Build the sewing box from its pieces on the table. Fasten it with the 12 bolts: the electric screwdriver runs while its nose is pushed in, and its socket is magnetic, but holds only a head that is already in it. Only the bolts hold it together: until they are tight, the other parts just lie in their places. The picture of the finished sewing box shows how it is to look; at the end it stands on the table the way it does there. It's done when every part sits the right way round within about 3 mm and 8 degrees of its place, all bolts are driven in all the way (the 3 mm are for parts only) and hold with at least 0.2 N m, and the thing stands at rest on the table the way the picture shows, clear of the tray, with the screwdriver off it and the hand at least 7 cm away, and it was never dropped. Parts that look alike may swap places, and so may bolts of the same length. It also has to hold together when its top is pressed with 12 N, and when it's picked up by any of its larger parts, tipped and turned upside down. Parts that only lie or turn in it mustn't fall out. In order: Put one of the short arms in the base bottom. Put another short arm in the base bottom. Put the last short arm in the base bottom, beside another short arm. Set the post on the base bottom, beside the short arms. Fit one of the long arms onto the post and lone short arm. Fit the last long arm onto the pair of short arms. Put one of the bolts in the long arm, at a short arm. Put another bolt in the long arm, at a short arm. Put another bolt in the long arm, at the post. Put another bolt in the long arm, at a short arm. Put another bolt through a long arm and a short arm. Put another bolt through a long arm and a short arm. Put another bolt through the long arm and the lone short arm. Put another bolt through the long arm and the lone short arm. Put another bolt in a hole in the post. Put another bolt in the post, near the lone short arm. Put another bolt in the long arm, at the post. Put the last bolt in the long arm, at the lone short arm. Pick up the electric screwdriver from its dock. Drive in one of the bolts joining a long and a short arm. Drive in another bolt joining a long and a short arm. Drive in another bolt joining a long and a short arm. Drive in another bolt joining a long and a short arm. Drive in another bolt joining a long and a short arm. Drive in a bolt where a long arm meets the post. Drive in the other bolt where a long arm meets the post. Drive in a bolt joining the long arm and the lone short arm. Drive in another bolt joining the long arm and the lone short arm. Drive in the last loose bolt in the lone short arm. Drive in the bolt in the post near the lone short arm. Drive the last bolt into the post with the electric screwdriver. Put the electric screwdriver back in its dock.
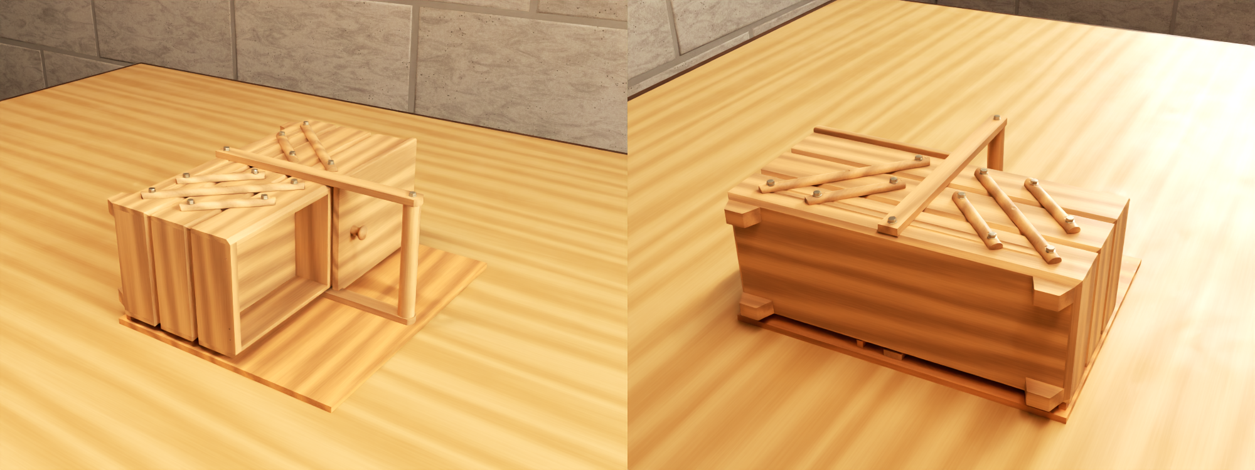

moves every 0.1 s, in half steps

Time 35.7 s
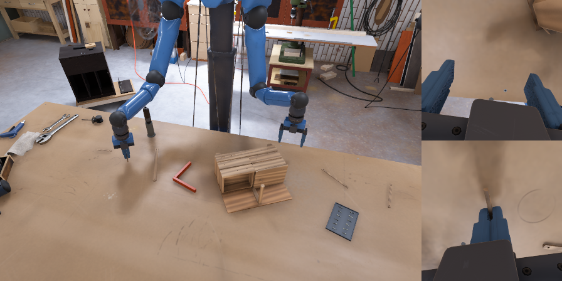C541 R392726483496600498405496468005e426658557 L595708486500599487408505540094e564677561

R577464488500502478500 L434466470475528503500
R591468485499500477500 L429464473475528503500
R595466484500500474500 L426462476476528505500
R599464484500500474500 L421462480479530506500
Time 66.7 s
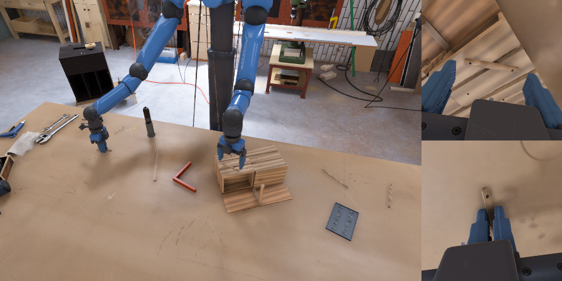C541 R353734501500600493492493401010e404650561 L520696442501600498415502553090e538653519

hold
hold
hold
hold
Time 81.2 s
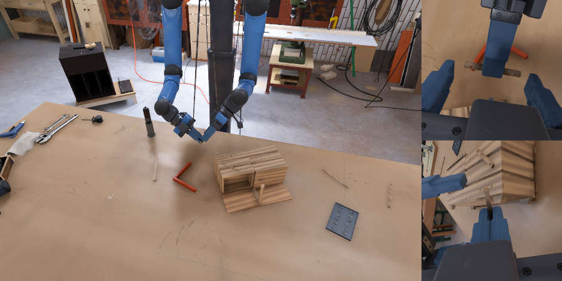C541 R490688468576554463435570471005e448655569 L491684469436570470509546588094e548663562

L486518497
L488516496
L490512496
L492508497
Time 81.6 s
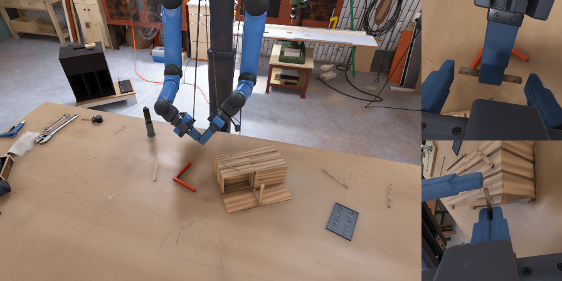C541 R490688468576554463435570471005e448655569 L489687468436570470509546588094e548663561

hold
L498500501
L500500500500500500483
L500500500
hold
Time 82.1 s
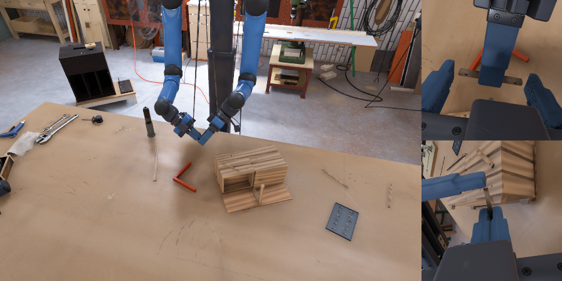C541 R490688468576554463435570471005e448655569 L488688468436570470509546588094e547663561

hold
hold
hold
hold
L501498502500500500493
L501498502500500500504
L500500500
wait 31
R500498500500500500514
R500498500500500500512
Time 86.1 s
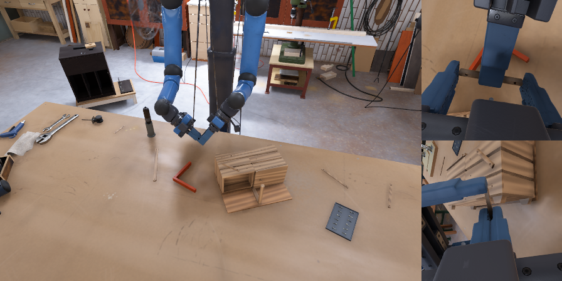C541 R490688468576554463435570471005e448655569 L488688468436570470509546588082e547663561

hold
hold
hold
hold
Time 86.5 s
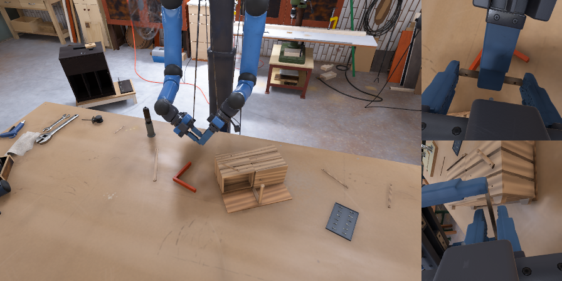C541 R490688468576554463435570471017e448655569 L488688468436570470509546588082e547663561

R499500503 L503500501
R488490507 L514504497
R472480516500500500523 L529510491500502496500
R449474523501502502500 L549504489505504485500
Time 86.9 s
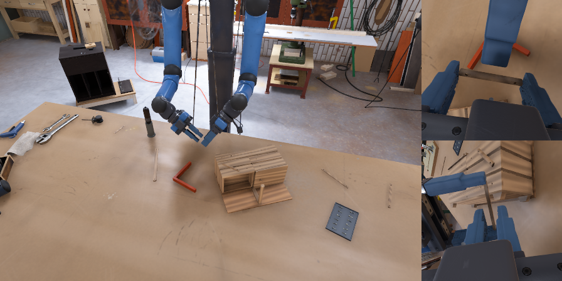C541 R485685470575554463435570471017e447656570 L493689467437572471511545588082e548663560

R429472526502502506500 L572492491508506477500
R410486523503506512500 L583488492508510471500
R401508516506510519500 L588490493509510468500
R397520511507512523500 L590496494511510468500
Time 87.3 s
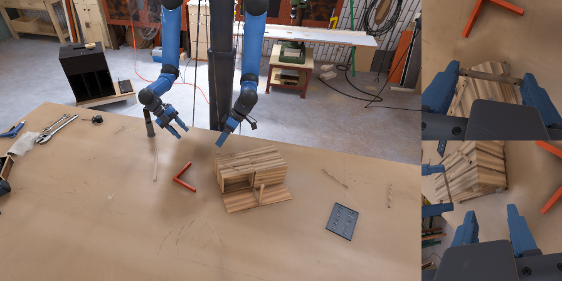C541 R465684475567563461426563477040e443658574 L511687465453586479525536590082e549661553

R394522510509512522500 L592500493511510468500
R395522516509512522500 L594508492511510468500
R396520525510514524500 L591514491510510466500
R399518534513516521500 L589518492510510466500
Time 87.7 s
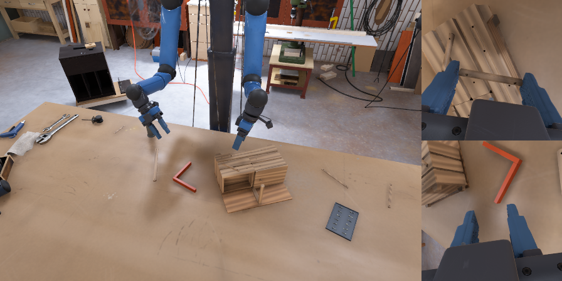C541 R442688479551576459415551489040e438658576 L531689464474596490540520590082e551658546

R402516540514516518500 L590522494511510468500
R404518545515516520500 L586528494509508468500
R407520548515516520500 L577530493508508471500
R409526552514516518500 L560524493506506478500
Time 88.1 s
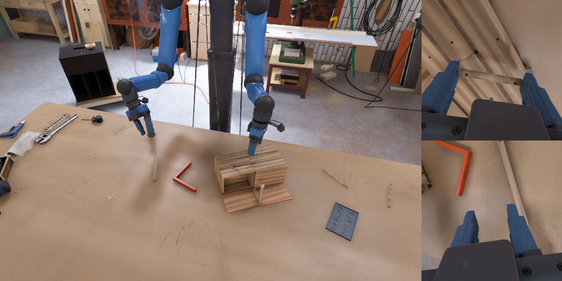C541 R421692489535586462408539505040e435659580 L549696462495600498548504588082e553656541

R408532554516516517500 L541516494503504486500
R409538554516516517500 L521508498501502491500
R409540554516514517500
R412540555515514516500
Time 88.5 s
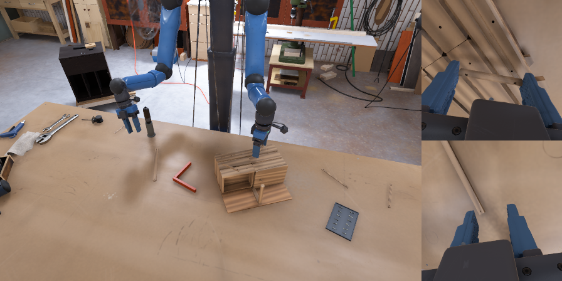C541 R401700501520593470405526519040e432660584 L553697462500600499549501587082e553656540

R415540556515516516500
R421544560517514515500
R429544565517512515500
R434544572518512512500
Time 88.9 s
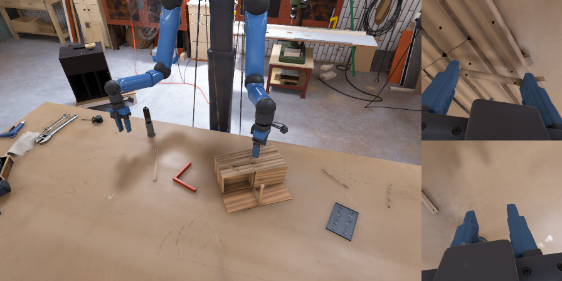C541 R384710514507598480406513531040e430660587 L553697462500600499549501587082e553656540

R438544577518512512500
R440544580518512512500
R443542583520510511500
R449536583519510510500
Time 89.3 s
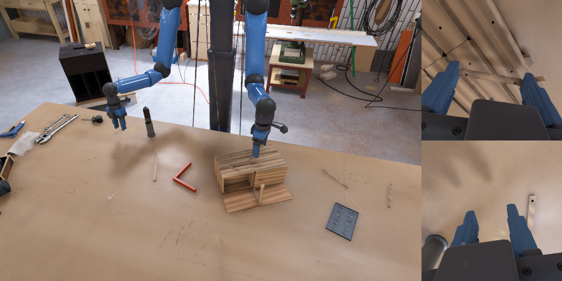C541 R371719532498600493408501540040e429661591 L553697462500600499549501587082e553656540

R458530577518510508500
R473522561516506507500
R485512543510504504500
R494506522505502502500
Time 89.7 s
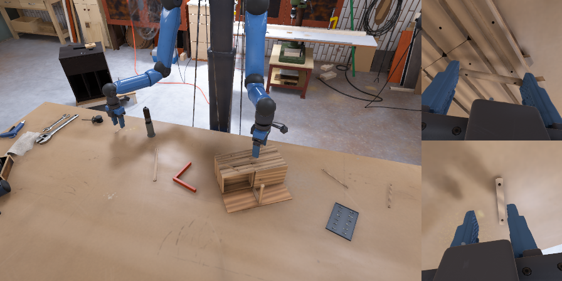C541 R365724544494600503411493544040e429662594 L553697462500600499549501587082e553656540

hold
hold
hold
hold
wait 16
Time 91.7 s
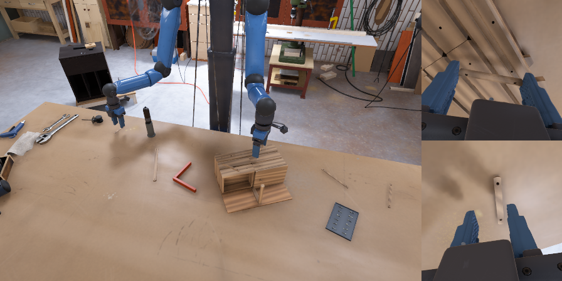C541 R365724544494600503411493544040e429662594 L553697462500600499549501587082e553656540

L500510500
L499524498
L499526498
L502522499
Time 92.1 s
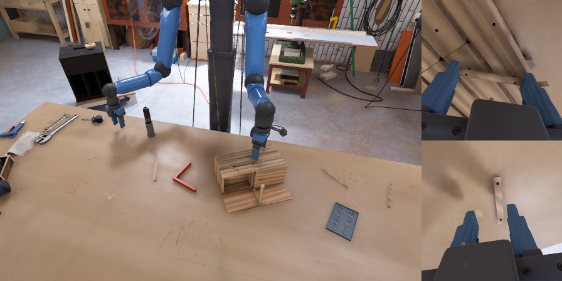C541 R365724544494600503411493544040e429662594 L553701462500600499549501587082e553656540

L503512501
L501504502
hold
hold
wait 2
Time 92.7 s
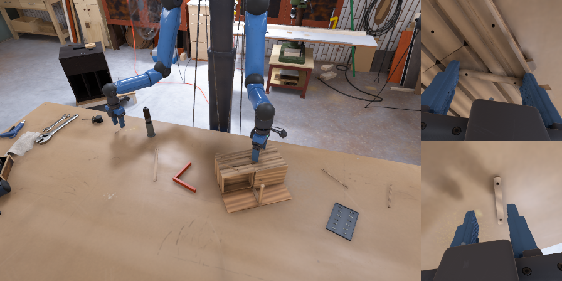C541 R365724544494600503411493544040e429662594 L553703462500600499549501587082e553656541

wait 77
L500500500500500500514
L500500500500500500508
hold
hold
hold
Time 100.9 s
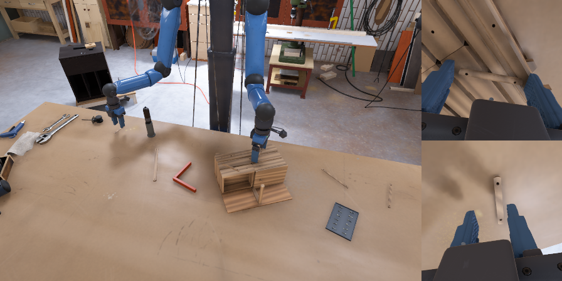C541 R365724544494600503411493544040e429662594 L553703462500600499549501587094e553656541

hold
R500500500500500500470 L500496500
R499504503500502500500 L500484500
R497508503500504500500 L500472500
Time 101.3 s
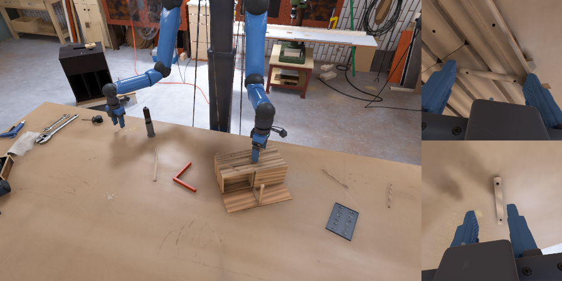C541 R365724544494600503411493545040e429662594 L553701462500600499549501587090e553656541

R495514504500506500500 L499468503
R493518505500506500500 L499472503
R493520505500506500500 L500484500
R493522505500506500500
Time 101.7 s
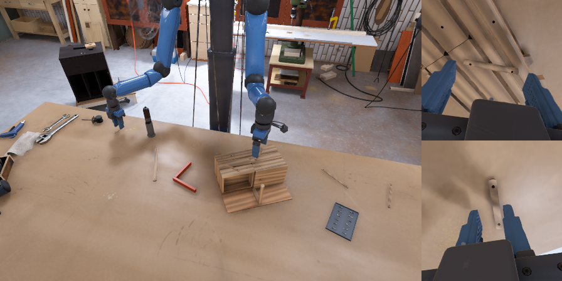C541 R364728545494600504413493549023e428661593 L553696462500600499549501587090e553655540

R495520504501506502500
R498516501
R500512500
R500508500
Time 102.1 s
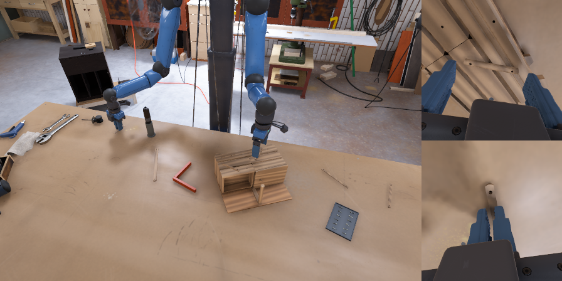C541 R363732545494600504414492551010e427661593 L553696462500600499549501587090e553655540

R500506500
R498504501
R497504503
R495506504
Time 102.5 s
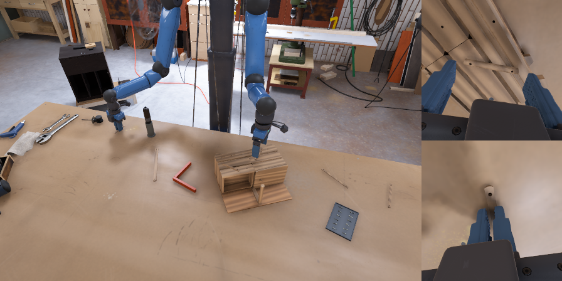C541 R363733546493600504414492551010e427661593 L553696462500600499549501587090e553655540

R495506504
R494508502
R496506501
R498502501500500500496
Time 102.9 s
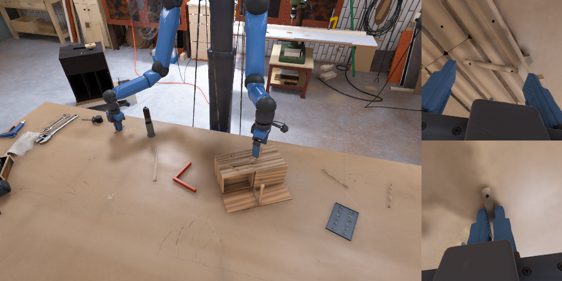C541 R362734546494600504414492551010e426661593 L553696462500600499549501587090e553655540

hold
hold
hold
hold
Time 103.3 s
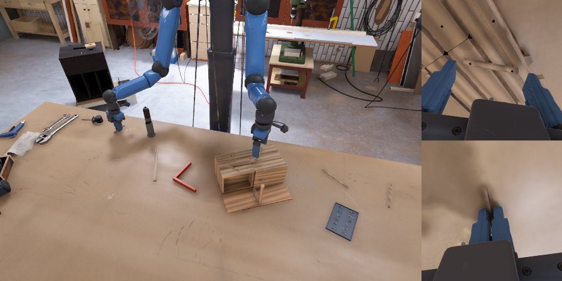C541 R362734546494600504414492551005e426661593 L553696462500600499549501587090e553655540

hold
hold
hold
hold
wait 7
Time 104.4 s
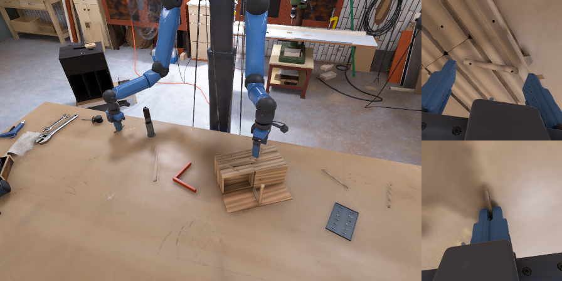C541 R362734546494600504414492551005e426661593 L553696462500600499549501587090e553655540

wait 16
L496500501500500500504
R500486500 L484496504501500502500
R499470498 L468492506500498504500
R510456492498498494500 L443488508500496506500
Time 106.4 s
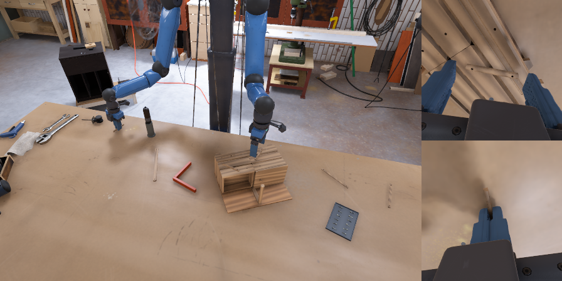C541 R362731546493600504414492551005e427661593 L550695462498600499549502587092e552656540

R525450481494498490500 L421484512502496510500
R546450464491496484500 L407480516501494513500
R564454451488492477500 L404480519501492513500
R576454442484490472500 L404478519501494513500
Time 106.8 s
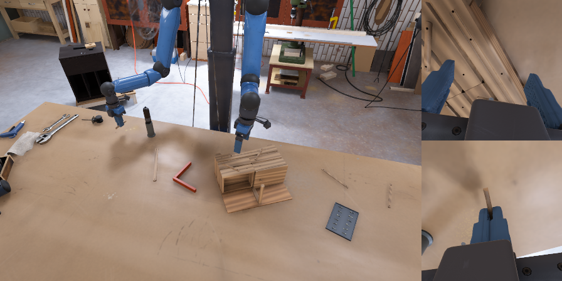C541 R371720539505600498412506548005e428661592 L530691465490600499544505590094e547656541

R579454438484492470500 L404478519501494513500
R578454436484492470500 L404480519501494513500
R576452437484490472500 L403480522501494513500
R577454435484490470500 L403478522501494513500
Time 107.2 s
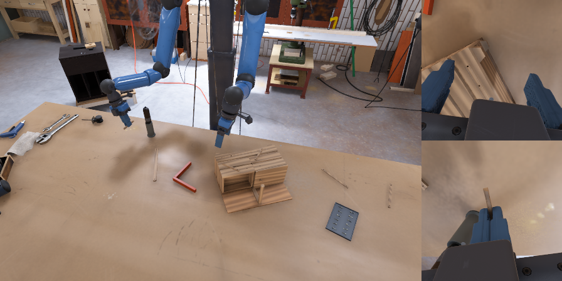C541 R388710525527596487413530540005e428660589 L509687470481598499539509592094e541656542

R581458433483490468500 L403478522501494513500
R581460433483490468500 L401478522501492513500
R581458433484492470500 L401474522501492513500
R584462436483492468500 L403472522501494513500
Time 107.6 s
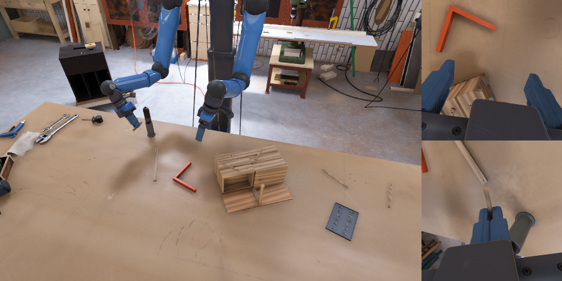C541 R406701511549585479420553529005e427659584 L487682475472596498533512594094e535655543

R583466439483490468500 L405474521502494514500
R582468435483490468500 L404476519502494514500
R581468433483490468500 L403476517501494513500
R581472433483492468500 L409482515500494511500
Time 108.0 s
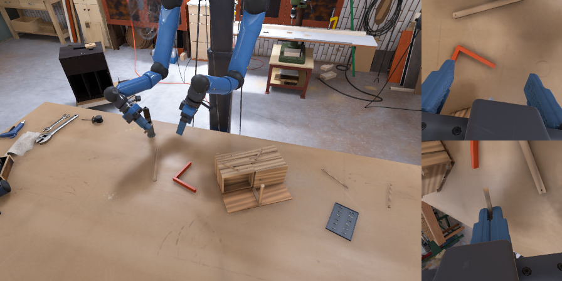C541 R424694497569568474433573515005e428657578 L465676479463593497527514595094e527652542

R582476435483492468500 L416492512500494511500
R579478440483492468500 L435506509499496509500
R573478447484492472500 L453520506500498506500
R556482458487494479500 L470526501
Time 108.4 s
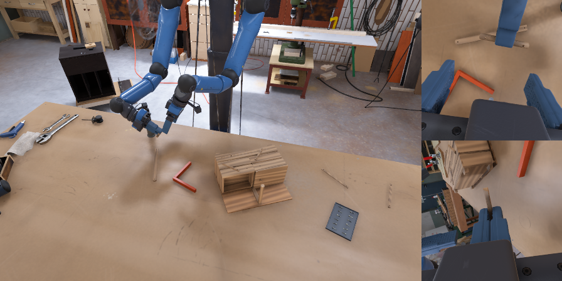C541 R441689484584547473451587501005e428653570 L450677481458591496523515596094e522650542

R537486470492498486500 L484526498
R517494484494500491500 L494518500
L498506501
R501498502500500500500
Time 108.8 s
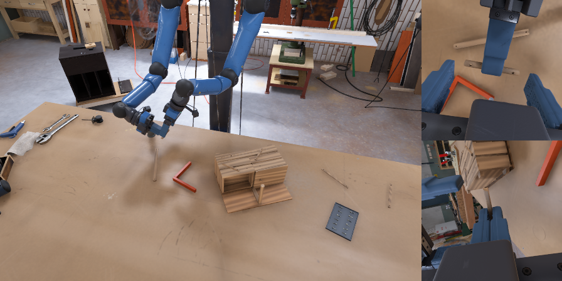C541 R446687480587540472457590497005e429652567 L447681480457590496523515596094e521650542

R501498502
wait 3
R500500500
hold
hold
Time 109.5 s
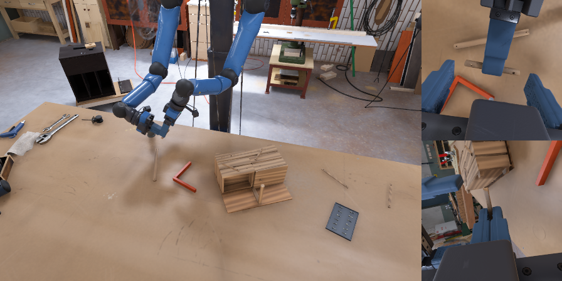C541 R446687480587540472457590497005e429652567 L447681480457590496523515596094e521650542

hold
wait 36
L498504501
L496512501
L494520502
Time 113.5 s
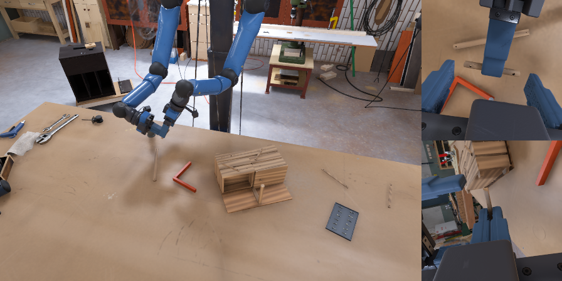C541 R446687480587540472457590497005e429652567 L447683480457590496523515596094e521650542

L492522501
L492520501
L494514500
L498508501
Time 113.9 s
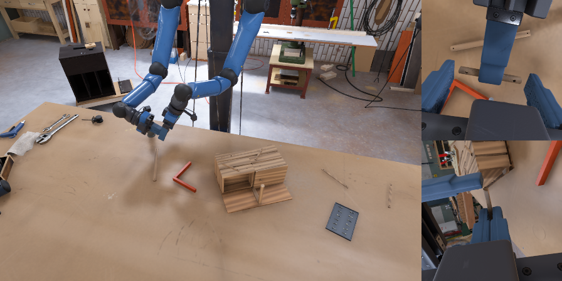C541 R446687480587540472457590497005e429652567 L445687481457590496523515596094e521650543

L500502500
hold
L500500500500500500483
hold
L500498500
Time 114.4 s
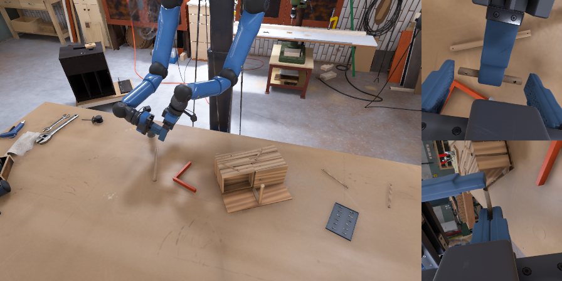C541 R446687480587540472457590497005e429652567 L445687481457590496523515596087e520650543

hold
hold
hold
L501500502500500500493
hold
L500498500500500500504
hold
hold
L501500502
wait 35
R500500500500500500512
hold
hold
hold
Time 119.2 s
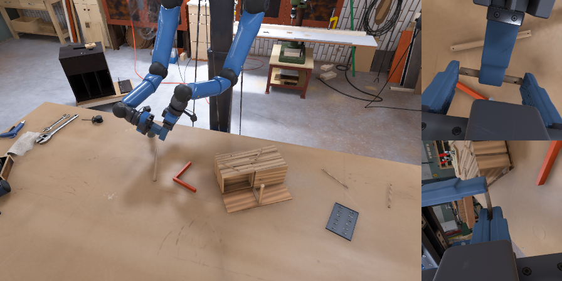C541 R446687480587540473457590497005e429652567 L445687480457590496523516596082e521650543

hold
hold
L500498500
hold
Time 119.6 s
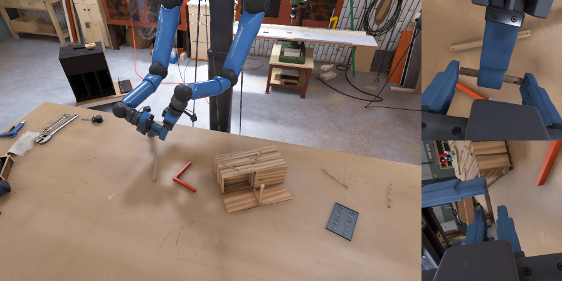C541 R446687480587540472457590497017e429652567 L445687481457590496523515596082e520650543

R496496501 L506500498
R481490507 L520504492500496500500
R465486514501500502507 L538506487501490497500
R451488518501502508500 L555500482504480494500
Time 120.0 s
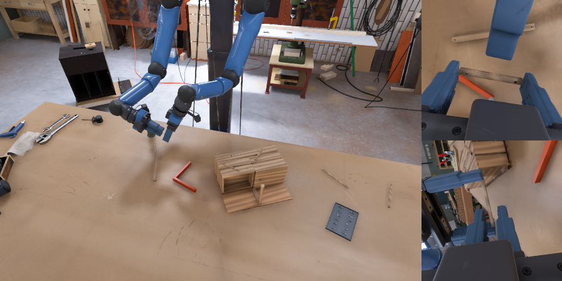C541 R441685482587542472456590498017e427652568 L451688478459591494518514597082e523651543

R452498519504502516500 L566494478507472491500
R475524512507504523500 L575488476509466490500
R500546504510504530500 L578488475509466490500
R510552503510504535500 L578492475509466490500
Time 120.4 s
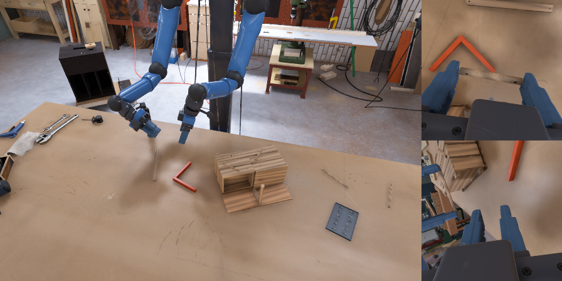C541 R436692484576559473439579504024e428653570 L468686473467594491494507600082e528653543

R510552503510506535500 L576494476508464488500
R508552503510506535500 L576498476508464488500
R506552504510504535500 L575502476509466490500
R506552504510504535500 L575504478509466490500
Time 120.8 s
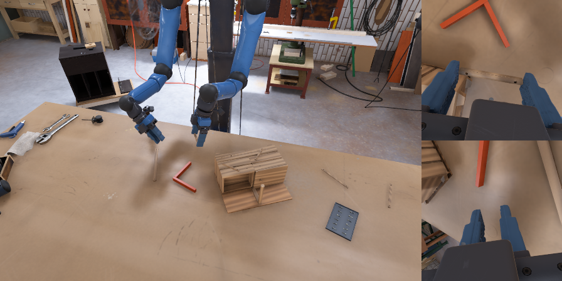C541 R438704485556579476421560511024e434656573 L485686468477597490467502595082e532653541

R506552504510506535500 L577506478508466488500
R508552503510506535500 L577510478508466488500
R508552503510506535500 L577514478509464490500
R506552504509506533500 L576518480509464490500
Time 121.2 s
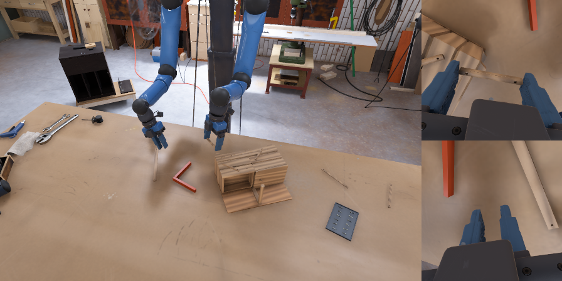C541 R439715486532592480409536519024e439657574 L502689463487599492443499582082e536653539

R503548503509504533500 L577520478506464489500
R503544503509504533500 L577520478506466489500
R505540502507504529500 L576520476509466490500
R503530503506504521500 L574524479509466490500
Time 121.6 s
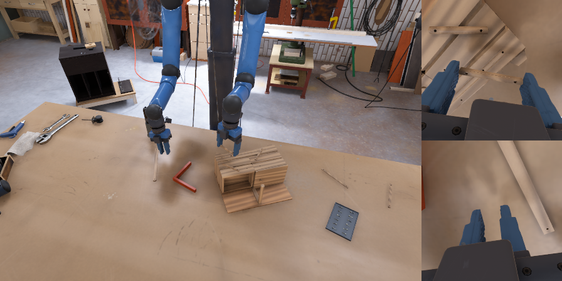C541 R440725486510598485404513523024e444657573 L519694458496600496423500564082e541652536

R503516501503502514500 L564522483507470491500
R500506500 L547514488503480492500
L529508493502488495500
L512504497501494497500
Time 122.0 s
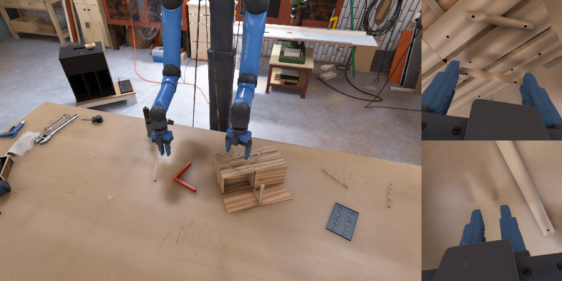C541 R440727486506599486403509524024e445657573 L528697456501600499415502553082e543651533

hold
L500498500
hold
hold
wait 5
